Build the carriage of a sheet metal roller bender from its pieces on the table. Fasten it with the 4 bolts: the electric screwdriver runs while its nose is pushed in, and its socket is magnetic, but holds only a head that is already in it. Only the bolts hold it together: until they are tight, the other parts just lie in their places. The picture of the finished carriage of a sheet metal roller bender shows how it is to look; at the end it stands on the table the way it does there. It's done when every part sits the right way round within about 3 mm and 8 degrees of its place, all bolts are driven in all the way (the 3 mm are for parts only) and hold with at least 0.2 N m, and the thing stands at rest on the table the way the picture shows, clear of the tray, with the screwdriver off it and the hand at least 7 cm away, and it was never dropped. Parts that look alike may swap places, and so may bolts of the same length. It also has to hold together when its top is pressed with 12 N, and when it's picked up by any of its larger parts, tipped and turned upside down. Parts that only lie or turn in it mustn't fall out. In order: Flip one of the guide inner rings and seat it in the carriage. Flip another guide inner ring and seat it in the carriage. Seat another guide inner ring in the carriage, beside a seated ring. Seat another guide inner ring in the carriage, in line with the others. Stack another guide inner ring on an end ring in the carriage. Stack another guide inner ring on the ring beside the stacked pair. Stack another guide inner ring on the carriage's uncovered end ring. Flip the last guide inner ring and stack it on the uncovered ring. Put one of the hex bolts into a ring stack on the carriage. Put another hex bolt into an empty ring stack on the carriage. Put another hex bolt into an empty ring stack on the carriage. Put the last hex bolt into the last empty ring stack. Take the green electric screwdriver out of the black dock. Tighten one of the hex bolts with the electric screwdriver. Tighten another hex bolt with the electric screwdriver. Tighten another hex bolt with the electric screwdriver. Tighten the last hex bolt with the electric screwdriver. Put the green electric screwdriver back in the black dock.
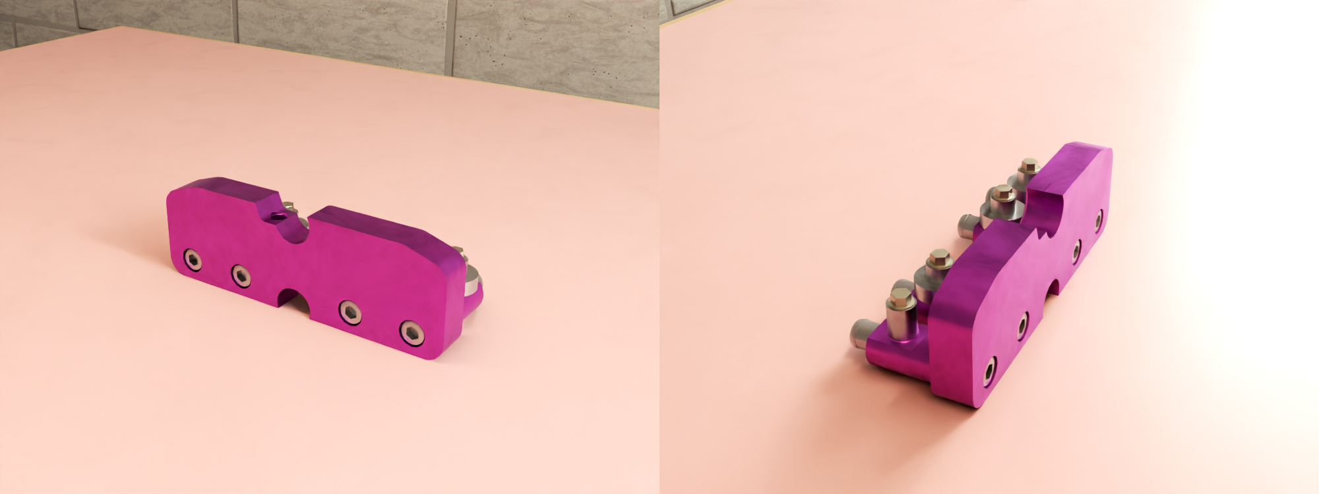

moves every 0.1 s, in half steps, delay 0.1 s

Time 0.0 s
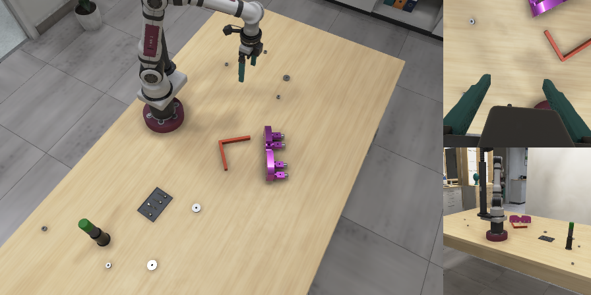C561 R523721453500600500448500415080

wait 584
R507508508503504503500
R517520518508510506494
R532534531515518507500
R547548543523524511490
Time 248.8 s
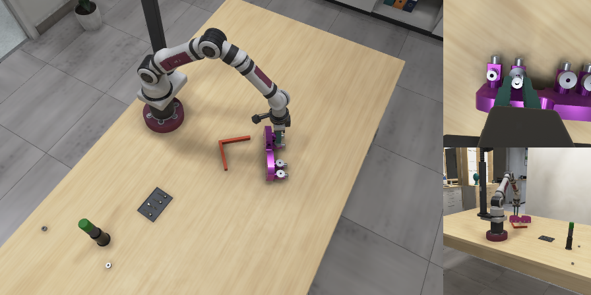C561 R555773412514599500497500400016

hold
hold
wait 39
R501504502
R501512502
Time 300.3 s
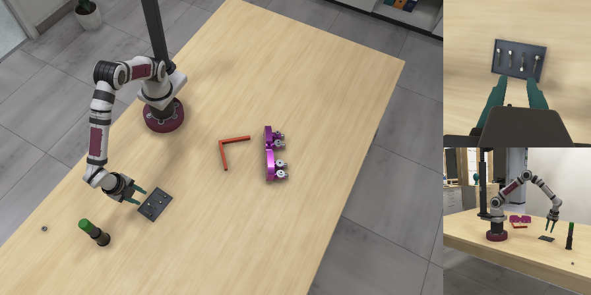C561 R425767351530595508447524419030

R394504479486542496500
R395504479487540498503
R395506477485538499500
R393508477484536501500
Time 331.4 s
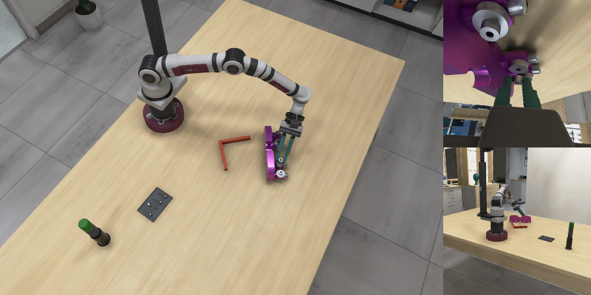C561 R554774390474571435593500463016

R499512498500498500500
R500508500
R500506500
R500506500
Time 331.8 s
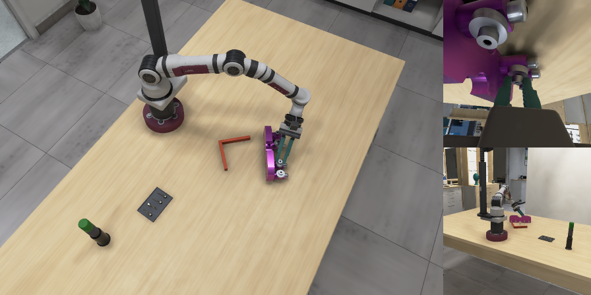C561 R554776390475571434593500464016

R500506500
hold
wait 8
R500504500500500500515
R500504500500500500506
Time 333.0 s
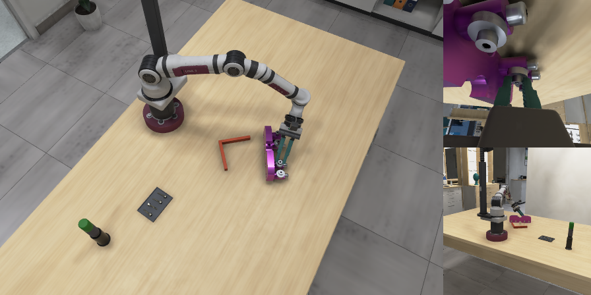C561 R554777390475571434593500464016

hold
hold
hold
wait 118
R500494500
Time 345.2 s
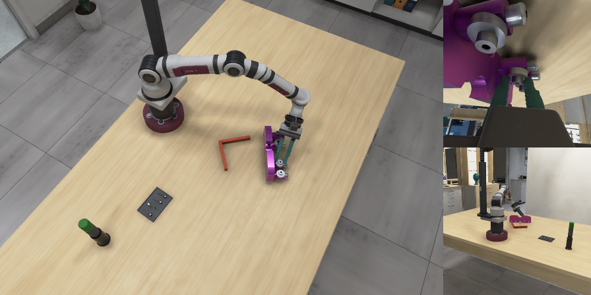C561 R554777390475571434593500464022

R500482500
R500472500
R500466500
R490458497499508498500
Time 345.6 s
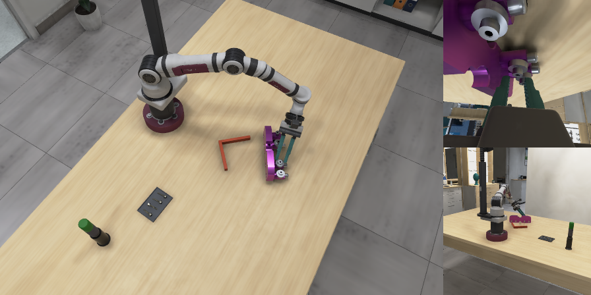C561 R554773390475571434593500464022

R478444493497518492500
R459448486493532486500
R440468478489548480500
R430488473488558477500
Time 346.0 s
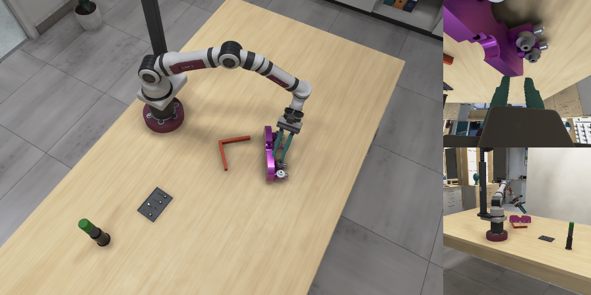C561 R548763387470571437585491448022

R427502472485560475500
R430508473481560477500
R431508477480562479500
R433508476480562479500
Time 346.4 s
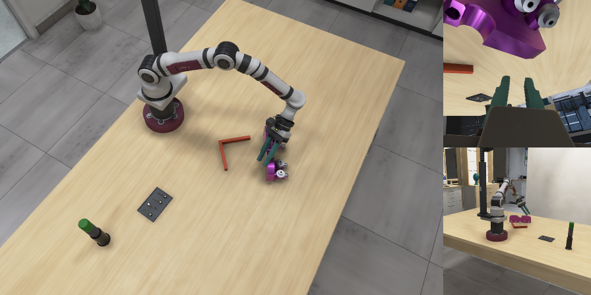C561 R533763381456571445551470420022

R433508476478560480500
R433508476477560482500
R433508478477560482500
R435506478476558485500
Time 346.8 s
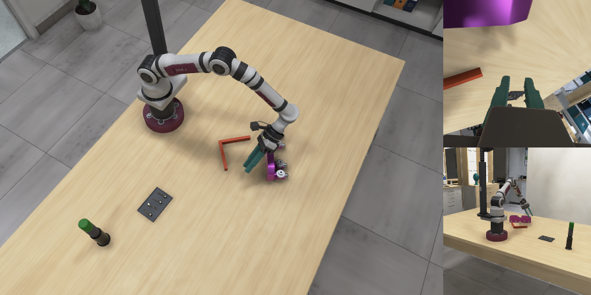C561 R518765376444571457506451413022

R437506477474558486500
R437508477473558488500
R439508476473558488500
R440508478471558489500
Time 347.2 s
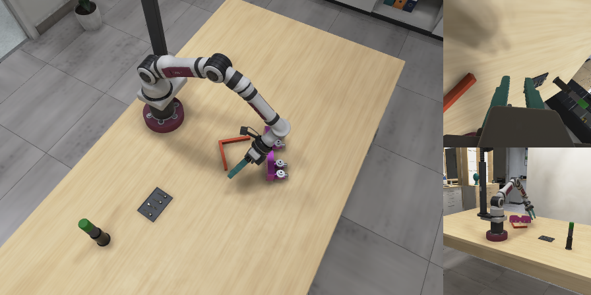C561 R505766371436570469464437431022

R440506478471558491500
R442506478471558491500
R441506476470558491500
R441506476468558494500
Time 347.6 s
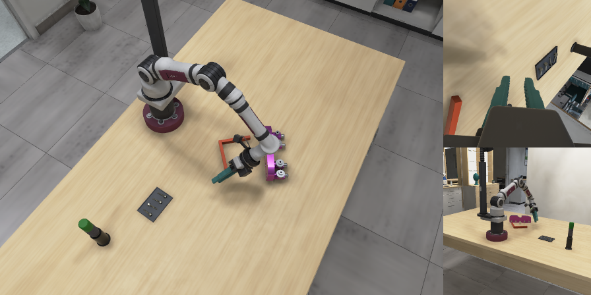C561 R491768365431571484436430469022

R440506478469556496500
R442506480470556498500
R444506479470558498500
R446506478468556498500
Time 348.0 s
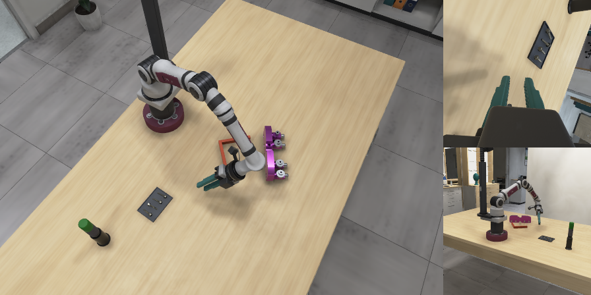C561 R478769360430571499430431516022

R447506480468556500500
R447506480468556500500
R447506480469556502500
R447506480470556504500
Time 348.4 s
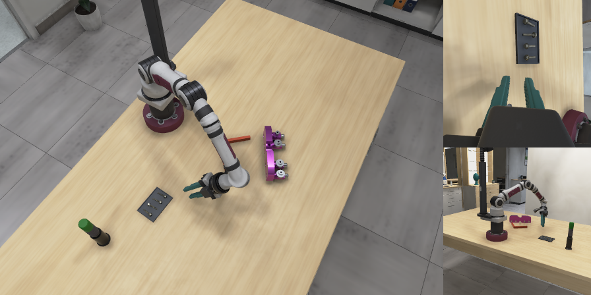C561 R466771356432573512447440560022

R446506478468556505500
R446506478468556505500
R447506480468556507500
R447506482468556507500
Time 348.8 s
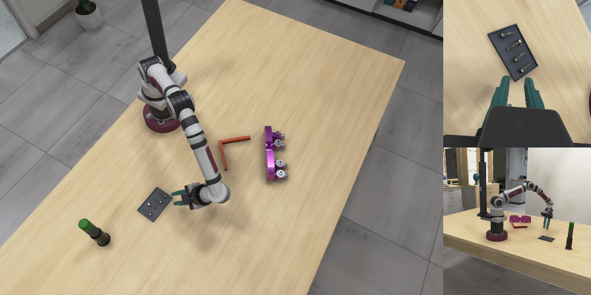C561 R454772351438575524482457588022

R447506480471556508500
R446506478471556508500
R446508478470556510500
R449510480470556510500
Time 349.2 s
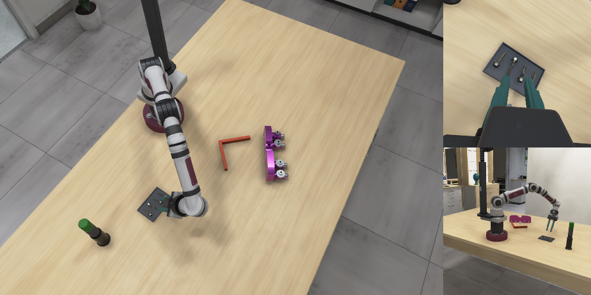C561 R442773347446578532525478594022

R449510480472554510500
R458516483478544510500
R474528492486526507500
R489526498492512503500
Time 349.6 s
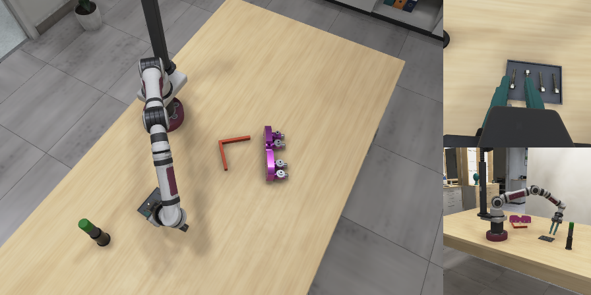C561 R432776343453580537559497581022

R496512499
hold
hold
hold
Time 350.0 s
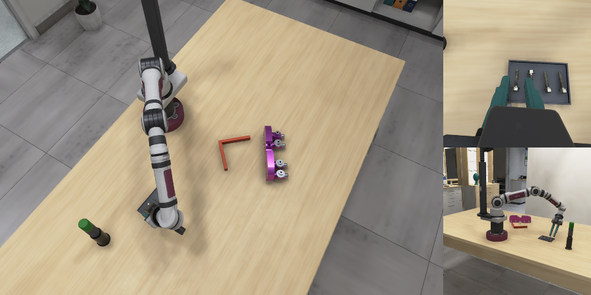C561 R431779343454581537561499579022

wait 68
R500504500
R500514500
R500520500
R500518500
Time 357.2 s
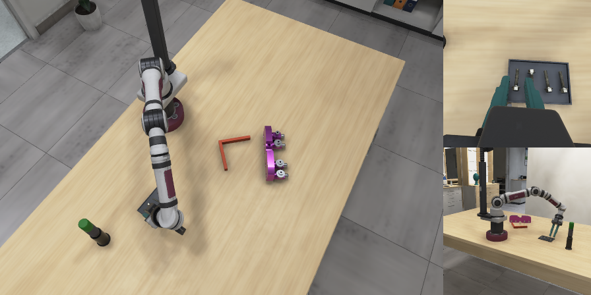C561 R431780343454581537561499579022

R500514500
R500510500
R500508500
hold
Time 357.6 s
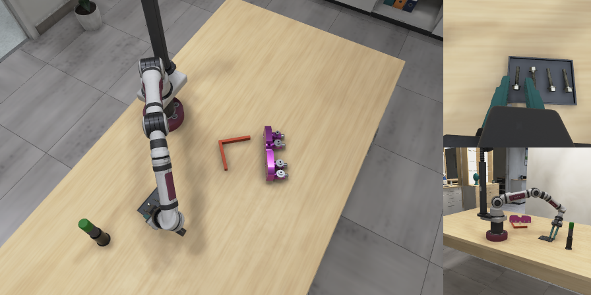C561 R431783343454581537561499579022

hold
R500500500500500500478
hold
hold
hold
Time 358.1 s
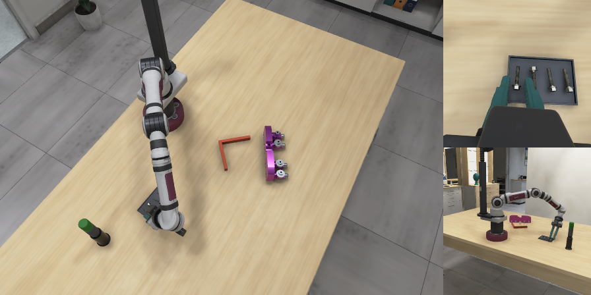C561 R431784343454581537561499579015

hold
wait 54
R500490500
R503478501500498500500
R515476506508484497500
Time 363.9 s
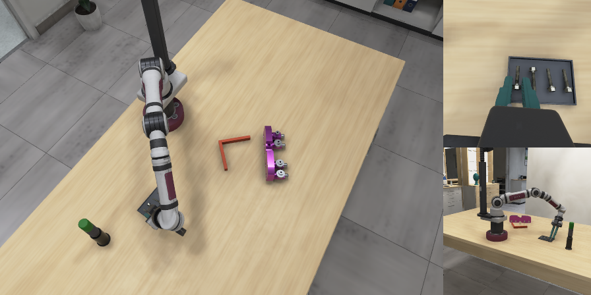C561 R431782343454581536561499579014

R529480511515468495500
R541484515521456493500
R548486517526446491500
R551486520530442490500
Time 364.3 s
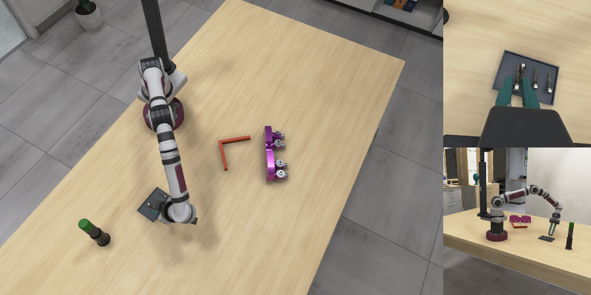C561 R438778345448579532537487592014

R551484520531442492500
R553484520529442492500
R554486522532442493500
R554486522532442493500
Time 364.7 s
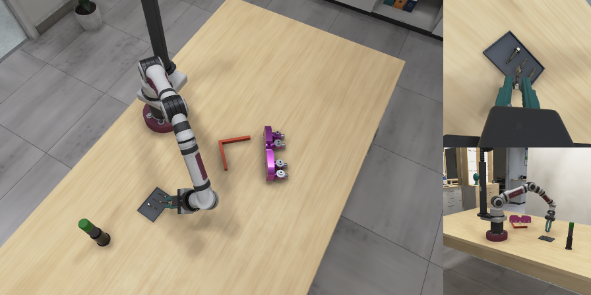C561 R450775350440576524492465593014

R555486519530442494500
R555486519530442496500
R554486522531442498500
R555484519531442498500
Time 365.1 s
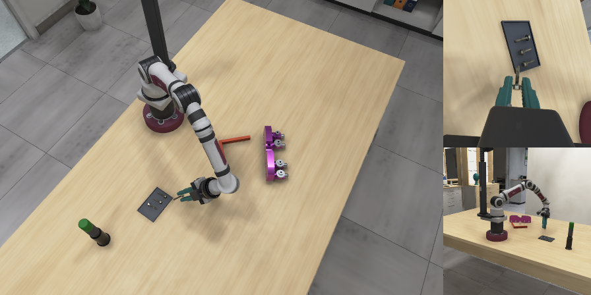C561 R462772354433574512453446570014

R555482519532442500500
R553482520532442502500
R553484520530442502500
R554488522531442504500
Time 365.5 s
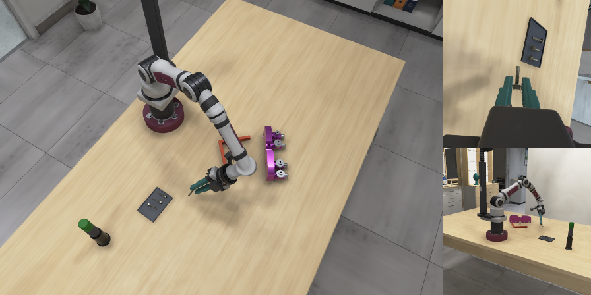C561 R475768359431572498430434528014

R556488521531442504500
R556488521529442505500
R555486524530442507500
R556484523529442509500
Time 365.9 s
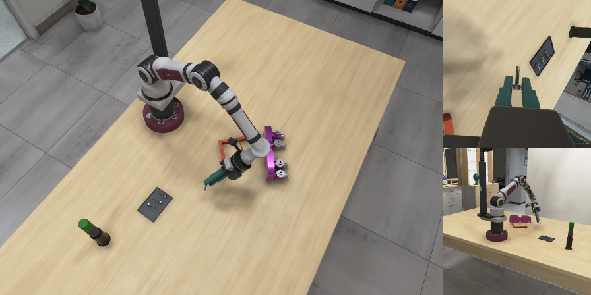C561 R487766364432571483432430480014

R556484521529442509500
R558484520527440512500
R558482522527440512500
R558482522526442514500
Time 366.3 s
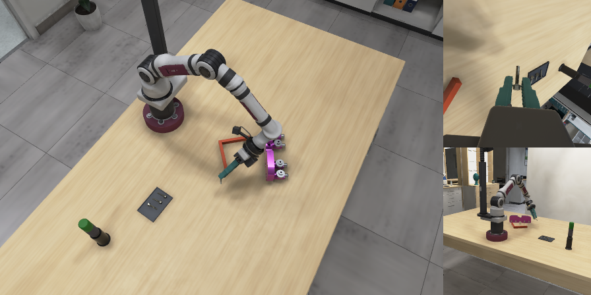C561 R500762369437571468456434439014

R560484522524440515500
R561486524525440517500
R562486525523440518500
R563484523521440518500
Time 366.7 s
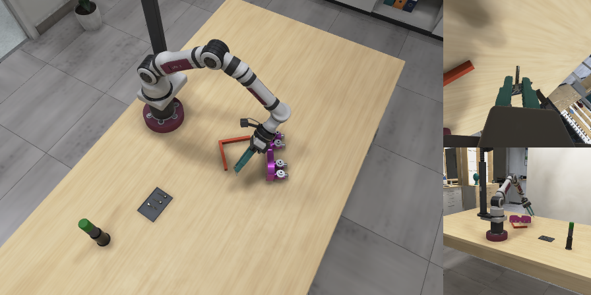C561 R513758375446571455498445417014

R563484523520440521500
R565482524520440523500
R567480524519440523500
R567482524515440525500
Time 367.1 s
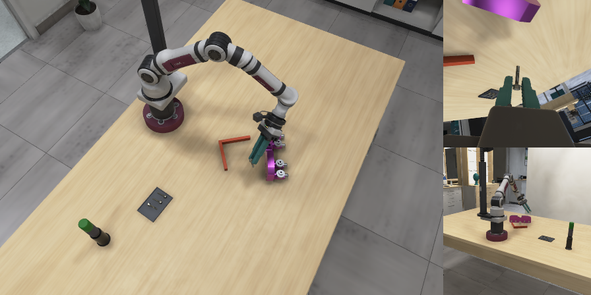C561 R527754380458571443545462419014

R567484524513440525500
R570484525513440525500
R572484524511440526500
R572496524507440527500
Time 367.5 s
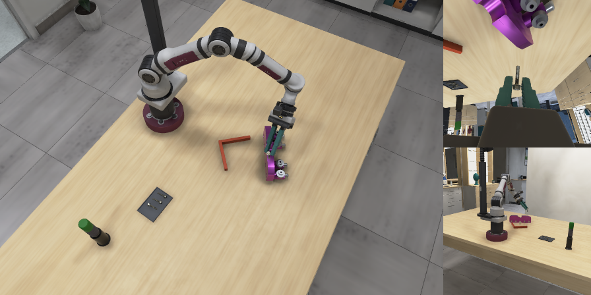C561 R542751386472570434582482445014

R568512525505442528500
R548544517505456520500
R524574509503478509500
R510574503501492502500
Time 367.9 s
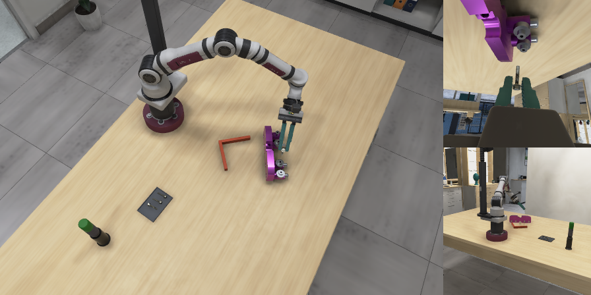C561 R554757390485569429598499478014

R503554501
R500530500
hold
hold
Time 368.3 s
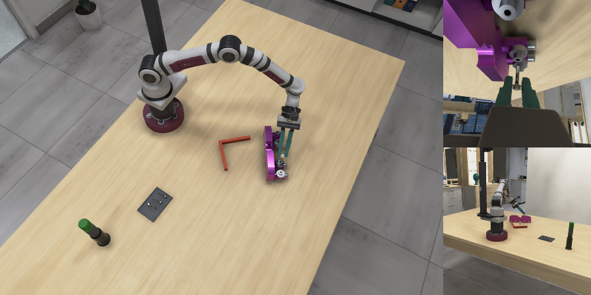C561 R555767391486569429598499480014

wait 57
R500502500
R498506501
R498510501
R498510501
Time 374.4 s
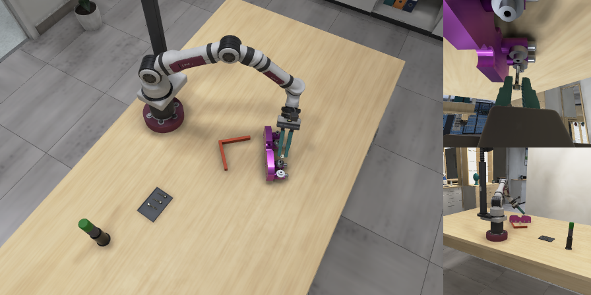C561 R554767391486569429598499480014

R500508500
R500504500
R500504500
R500504500
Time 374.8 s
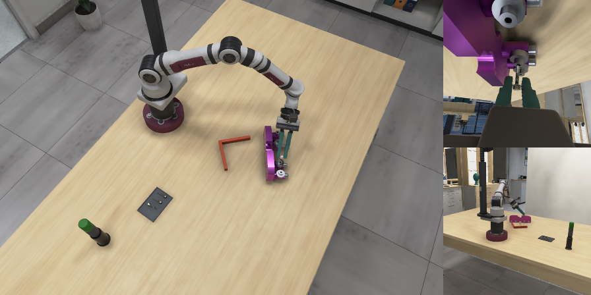C561 R554769391486569429598499480014

R500504500
R500504500
R500504500
hold
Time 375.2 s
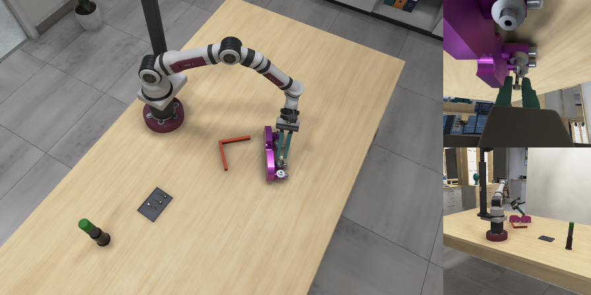C561 R554770391486569429598499480014

hold
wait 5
R502504499
R502510499
R500512500
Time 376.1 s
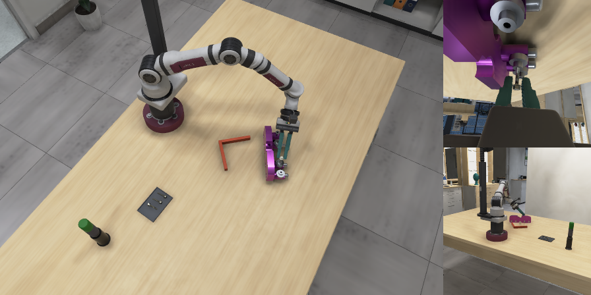C561 R554771391486569429598499480014

R500510500
R500510500
R500510500
R500510500
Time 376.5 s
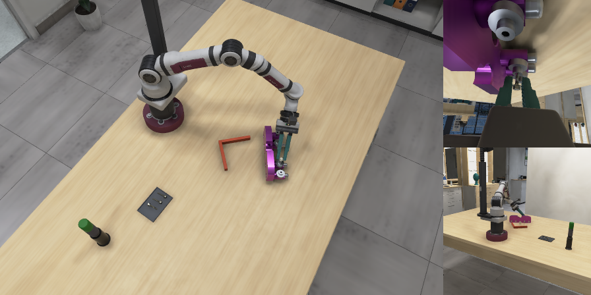C561 R554773391486569429598499480014

R500510500
R500510500
R500508500
hold
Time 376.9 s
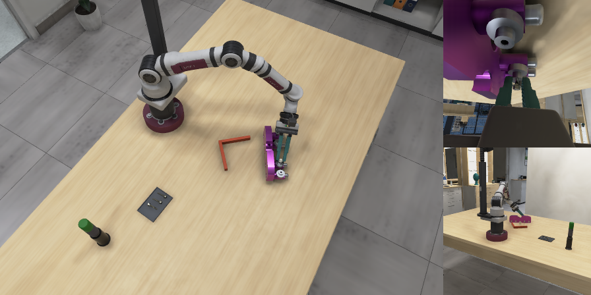C561 R554775391486569429598499480014

R500500500500500500515
R500500500500500500507
hold
hold
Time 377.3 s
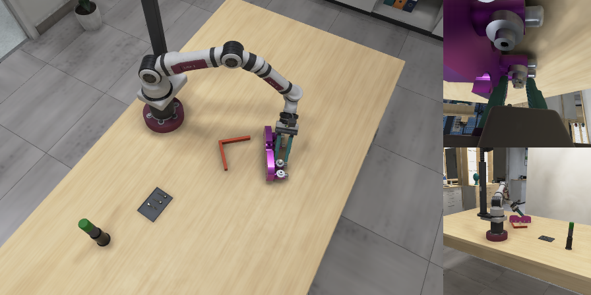C561 R554776391486569429598499480029

hold
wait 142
R500496500
R502486506
R501472508
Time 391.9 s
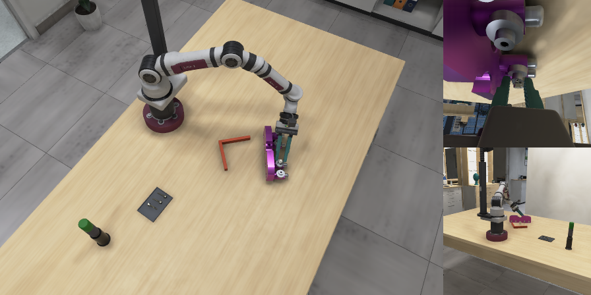C561 R554775391486569429598499480021

R499458504
R489450499504502501500
R458454489518510504500
R427468478532518506500
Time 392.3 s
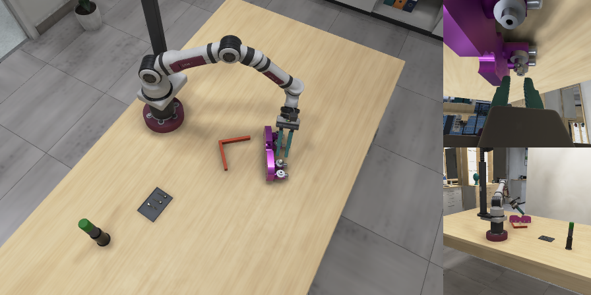C561 R554767392486570430598499480021

R411488473539524503500
R404504472540528501500
R401510470541530497500
R400512469540534493500
